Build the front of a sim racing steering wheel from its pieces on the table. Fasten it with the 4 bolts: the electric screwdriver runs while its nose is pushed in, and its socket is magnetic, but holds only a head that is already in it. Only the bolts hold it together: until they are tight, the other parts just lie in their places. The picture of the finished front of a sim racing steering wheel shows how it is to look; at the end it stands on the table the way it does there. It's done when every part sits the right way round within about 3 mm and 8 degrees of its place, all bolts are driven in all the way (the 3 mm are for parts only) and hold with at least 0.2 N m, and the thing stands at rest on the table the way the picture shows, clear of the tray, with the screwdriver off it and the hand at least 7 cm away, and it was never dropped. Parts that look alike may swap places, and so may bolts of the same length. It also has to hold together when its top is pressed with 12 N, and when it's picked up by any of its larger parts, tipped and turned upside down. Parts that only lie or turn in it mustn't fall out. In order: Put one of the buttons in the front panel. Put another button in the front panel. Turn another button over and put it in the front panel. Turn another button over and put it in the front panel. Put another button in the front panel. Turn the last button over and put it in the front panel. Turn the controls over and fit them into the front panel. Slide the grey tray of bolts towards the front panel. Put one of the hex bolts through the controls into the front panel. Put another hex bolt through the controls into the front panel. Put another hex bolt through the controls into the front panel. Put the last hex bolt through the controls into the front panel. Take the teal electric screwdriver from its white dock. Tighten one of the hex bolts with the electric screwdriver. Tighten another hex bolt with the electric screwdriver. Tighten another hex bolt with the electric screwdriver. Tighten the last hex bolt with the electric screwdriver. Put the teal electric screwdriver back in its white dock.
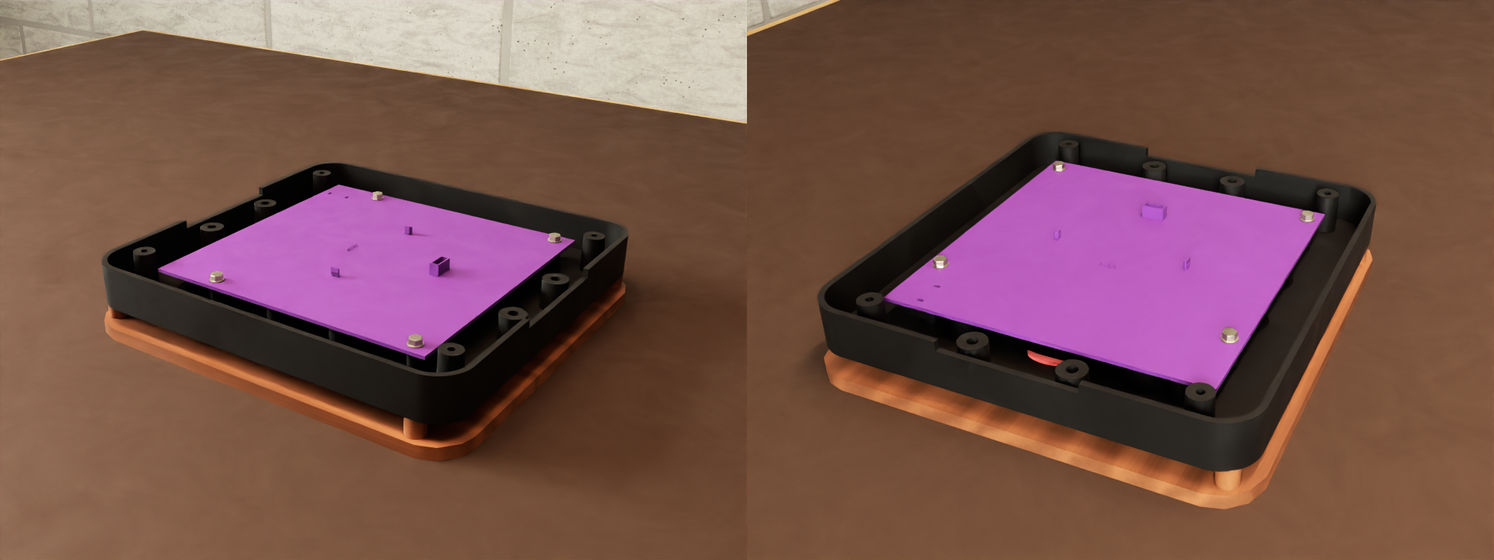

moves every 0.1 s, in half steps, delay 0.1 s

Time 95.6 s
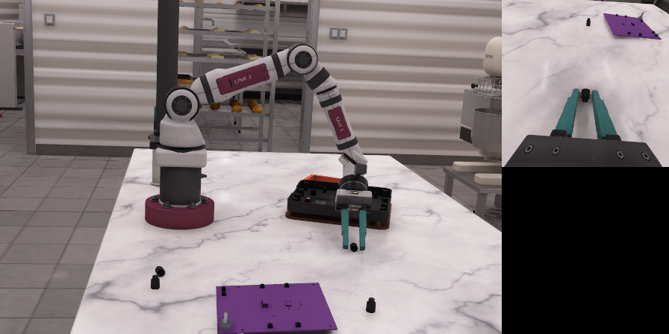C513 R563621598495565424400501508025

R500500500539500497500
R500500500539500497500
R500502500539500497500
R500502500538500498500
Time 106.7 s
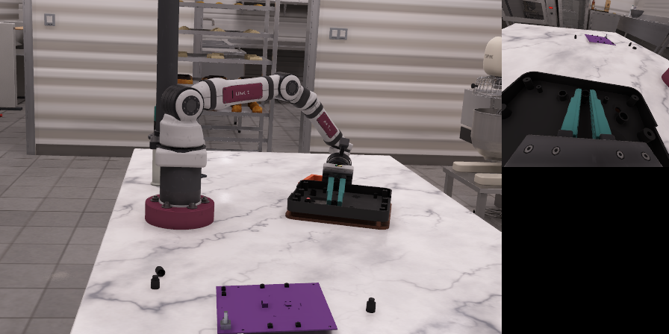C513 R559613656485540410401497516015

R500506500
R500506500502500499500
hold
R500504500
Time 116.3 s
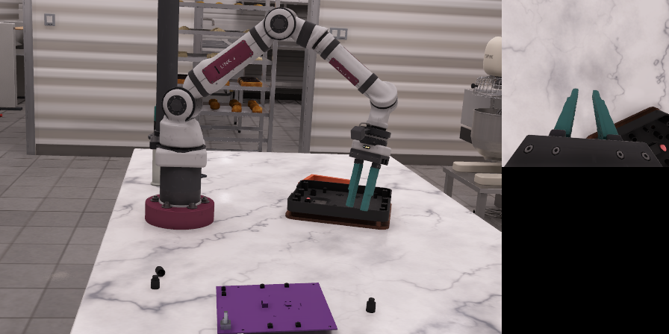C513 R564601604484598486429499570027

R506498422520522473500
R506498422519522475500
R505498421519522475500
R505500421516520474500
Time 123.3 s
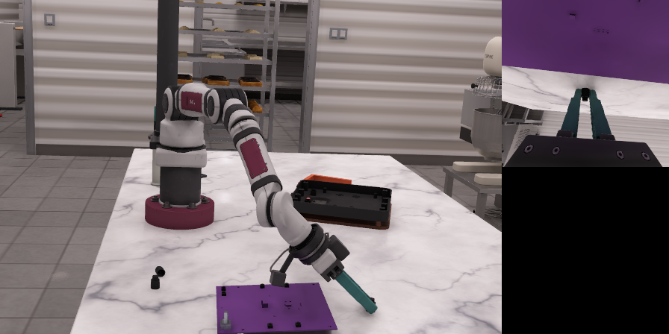C513 R558621521572569506491500600016

R500480507498498504500
R504492519494494509500
R507498534488488518500
R511498546483484524500
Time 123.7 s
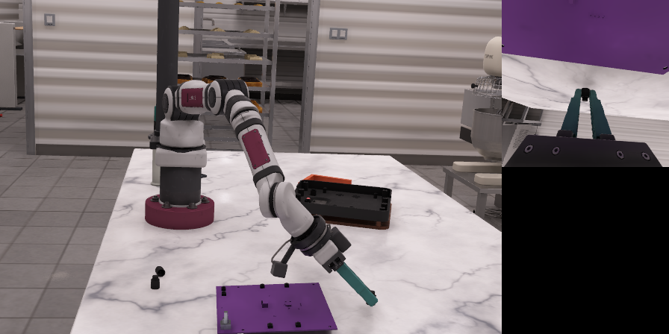C513 R559619523570572506489502599016

R511498551481484528500
R511498554481482528500
R511498554482482530500
R510498552480482531500
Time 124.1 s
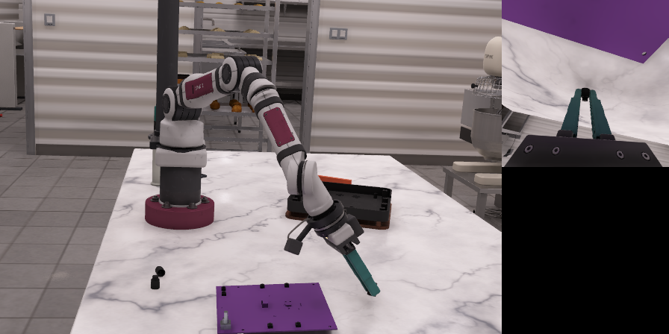C513 R561618533555583502477512597016

R510498552479482529500
R508498550481482528500
R507498549481482528500
R506500547481484528500
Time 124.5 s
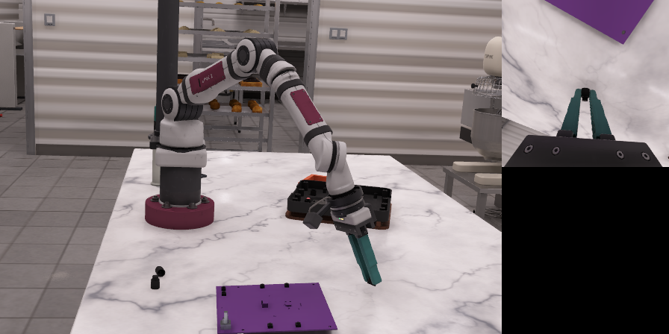C513 R563618543537593495462520590016

R505500548481484528500
R505498548480482531500
R503498547480482531500
R504496544481484528500
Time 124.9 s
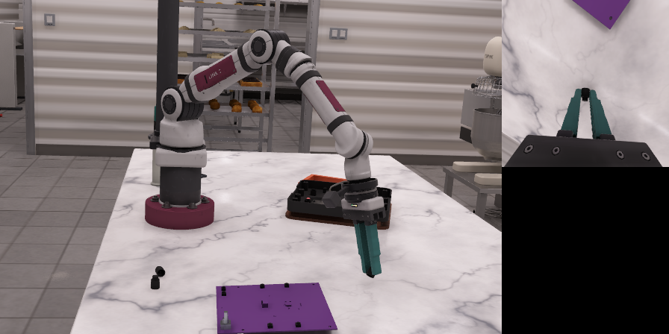C513 R564618553518597485447523582016

R504496544481484528500
R504498544479482529500
R504500544479482529500
R501500543481484528500
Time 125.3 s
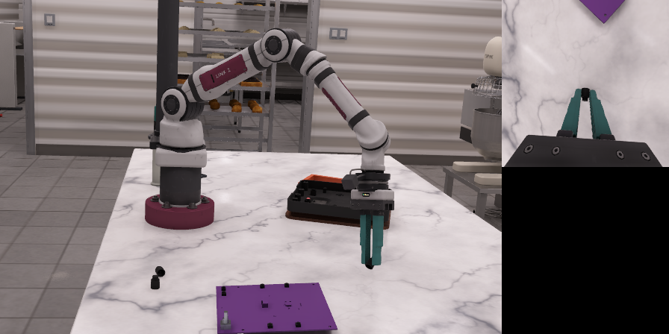C513 R565617562500596471433521571016

R500498542481484528500
R502498540481484528500
R502498540481484528500
R503500542481482528500
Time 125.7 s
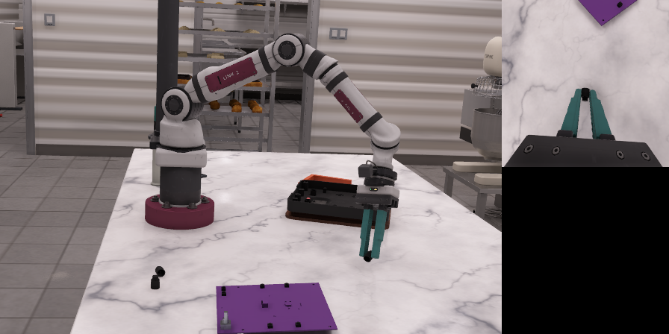C513 R566616571486589457421516559016

R502498540481482528500
R500498539481484528500
R501502533481486525500
R500508527485488520500
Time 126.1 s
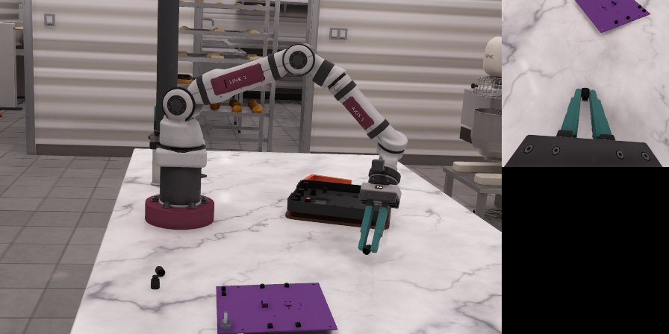C513 R566616579475578443412506547016

R500512517491492511500
R499514508496496505500
R501510502
hold
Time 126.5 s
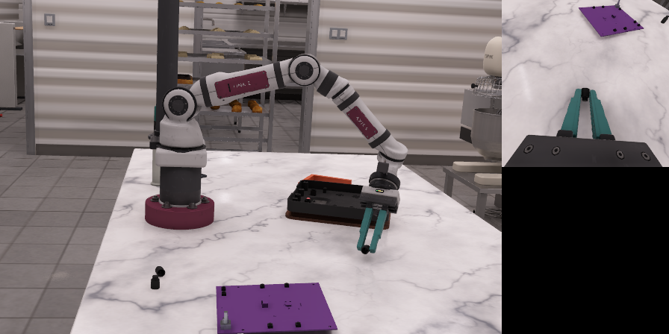C513 R566618583471570435409501542016

hold
hold
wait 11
R500502500
R500508500
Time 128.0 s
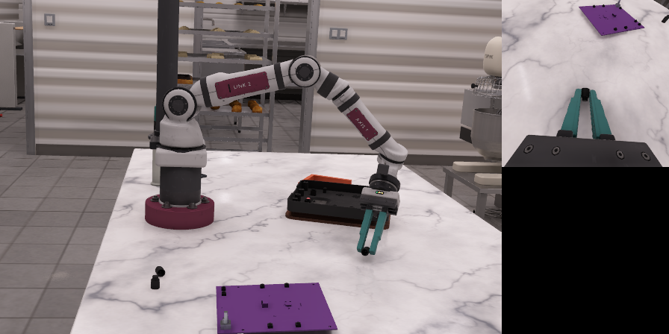C513 R566618583471570435409501542016

R500514500
R500516500
R500514500500500500514
R500508500500500500509
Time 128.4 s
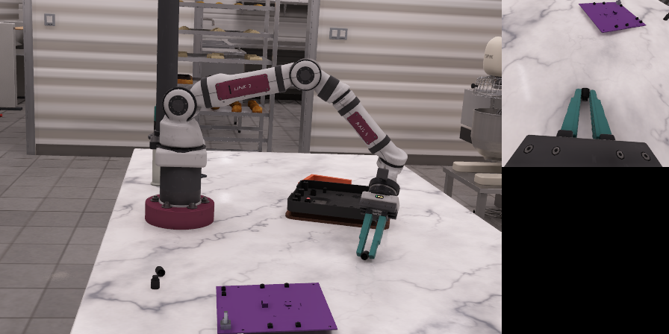C513 R566621583471570435409501542016

hold
hold
R500500500
hold
R500500500502500499500
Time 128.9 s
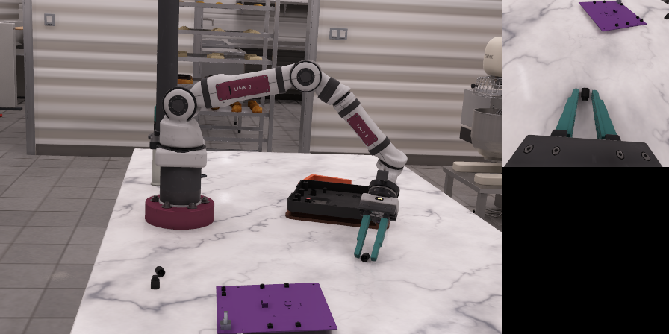C513 R566622583471570435409501542025

R500500500511500495500
R500500500520500491500
R498502501528500488500
R500502500534500486500
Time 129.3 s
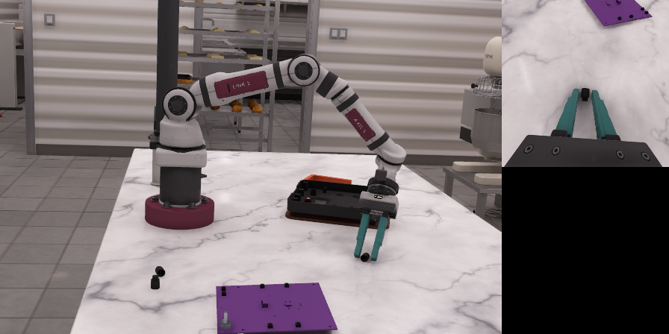C513 R566622583474577442409501541025

R499502498536500485500
R499500498536500485500
R500500500536500485500
R500500500537500484500
